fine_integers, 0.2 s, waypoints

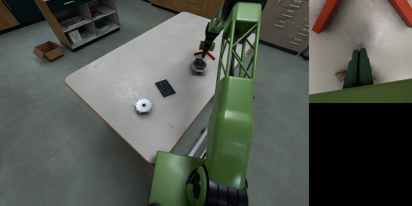R 1041 -38 22, 1 1 -100, -5 -100 -1, 2. Base. Head 10 55. Camera 12 207 724, 57 10 -82, 17 -98 0
104055,-3771,2199,-31350,724,-94,180,0,0,0,1737,9587

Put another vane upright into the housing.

103306,-2099,4957,-31116,3861,-121,34,29,-8,-5,1743,9589
